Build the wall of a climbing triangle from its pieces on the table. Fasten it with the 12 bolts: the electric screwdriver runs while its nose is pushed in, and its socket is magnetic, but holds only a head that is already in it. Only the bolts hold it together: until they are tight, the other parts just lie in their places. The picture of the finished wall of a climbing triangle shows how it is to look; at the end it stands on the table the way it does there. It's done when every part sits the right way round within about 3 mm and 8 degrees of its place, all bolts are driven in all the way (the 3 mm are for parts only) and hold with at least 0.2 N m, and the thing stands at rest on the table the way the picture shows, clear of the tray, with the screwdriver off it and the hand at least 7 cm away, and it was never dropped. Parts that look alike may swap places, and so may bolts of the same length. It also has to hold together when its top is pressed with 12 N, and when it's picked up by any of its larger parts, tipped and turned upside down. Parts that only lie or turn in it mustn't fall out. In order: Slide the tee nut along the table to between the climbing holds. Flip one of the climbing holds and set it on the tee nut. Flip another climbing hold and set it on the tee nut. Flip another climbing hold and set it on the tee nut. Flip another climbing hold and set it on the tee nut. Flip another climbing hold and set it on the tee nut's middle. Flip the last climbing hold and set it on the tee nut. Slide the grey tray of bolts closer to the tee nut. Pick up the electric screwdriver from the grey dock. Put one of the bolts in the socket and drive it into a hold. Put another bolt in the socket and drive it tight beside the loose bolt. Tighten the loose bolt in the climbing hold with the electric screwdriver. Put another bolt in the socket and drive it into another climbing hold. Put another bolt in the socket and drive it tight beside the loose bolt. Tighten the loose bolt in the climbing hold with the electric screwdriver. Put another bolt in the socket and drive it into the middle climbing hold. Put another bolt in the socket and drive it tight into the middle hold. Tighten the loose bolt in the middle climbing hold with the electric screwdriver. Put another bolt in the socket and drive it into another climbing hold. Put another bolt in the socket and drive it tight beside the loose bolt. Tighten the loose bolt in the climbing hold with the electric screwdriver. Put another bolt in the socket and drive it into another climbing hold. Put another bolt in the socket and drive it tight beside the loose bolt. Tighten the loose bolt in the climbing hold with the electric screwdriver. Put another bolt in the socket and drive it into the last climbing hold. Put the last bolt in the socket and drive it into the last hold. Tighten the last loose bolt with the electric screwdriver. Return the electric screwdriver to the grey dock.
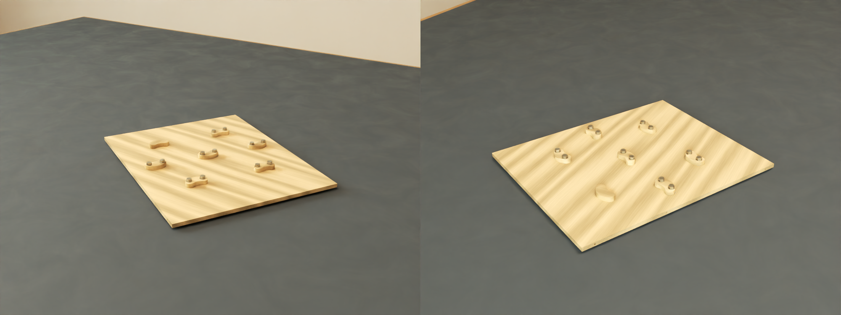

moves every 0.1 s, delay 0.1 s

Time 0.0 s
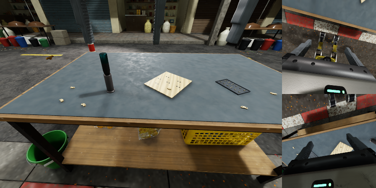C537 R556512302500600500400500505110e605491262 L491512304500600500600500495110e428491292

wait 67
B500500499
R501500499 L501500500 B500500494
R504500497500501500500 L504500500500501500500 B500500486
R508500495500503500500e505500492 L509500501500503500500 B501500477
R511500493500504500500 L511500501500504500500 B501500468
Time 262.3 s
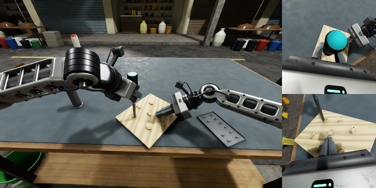C538 R517590331418557504504500600002e611552276 L495561332544571556579500439035e402541295

L500500500
hold
hold
hold
hold
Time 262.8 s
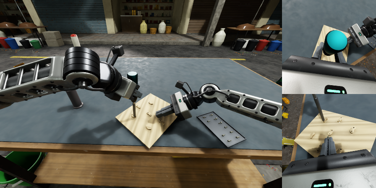C538 R517590331418557504504500600002e611552276 L495561332543570556579500439035e402541295

hold
hold
hold
hold
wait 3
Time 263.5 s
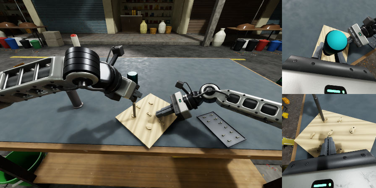C538 R517590331418557503504500600002e611552276 L495561332543570556579500439035e402541295

hold
hold
hold
hold
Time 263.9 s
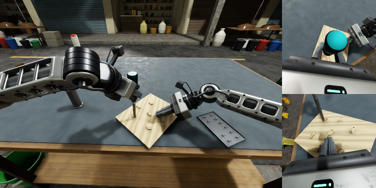C538 R517590331418557503504500600002e611552276 L495561332543571556579500439035e402541295

hold
hold
hold
hold
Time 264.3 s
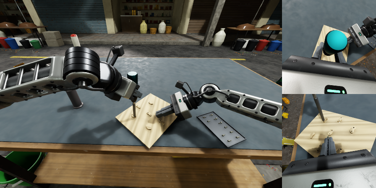C538 R517590331418557503504500600002e611552276 L495561332543571556579500439035e402541295

hold
hold
hold
hold
hold
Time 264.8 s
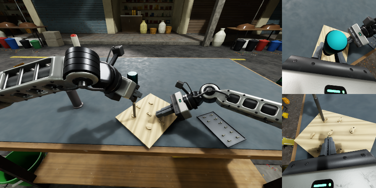C538 R517590331418557503504500600002e611552276 L495561332543571556579500439035e402541295

hold
hold
hold
hold
hold
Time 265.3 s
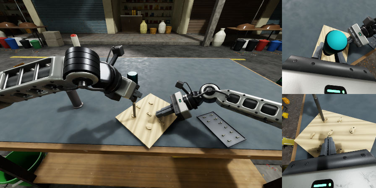C538 R517590331418557503504500600002e611552276 L495561332543571556579500439035e402541295

hold
hold
hold
L500498500
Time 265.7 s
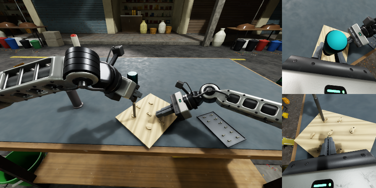C538 R517590331418557503504500600002e611552276 L495561332543571556579500439035e402541295

L500496500
L499489500
L500480500
R500504500 L509472501
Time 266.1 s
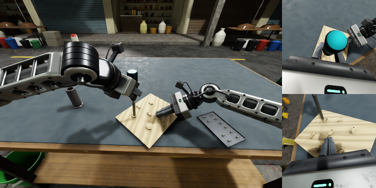C538 R517590331418557503504500600002e611552276 L495558332543571556579500439035e402540295

R500502500 L520466503
R500495500500501501500 L528463504
R502488501500500503500 L532461505
R507479502500500510500 L533461504
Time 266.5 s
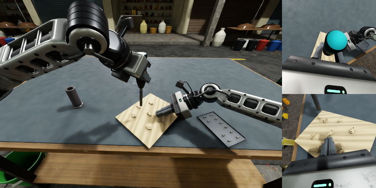C538 R517589331417556504505500600002e611552276 L504543333543571555579500439035e411531301

R513474503501500518500 L533462504
R516471503501500522500 L538467504
R517470503501500522500 L542474504
R516472503501500521500 L541488504
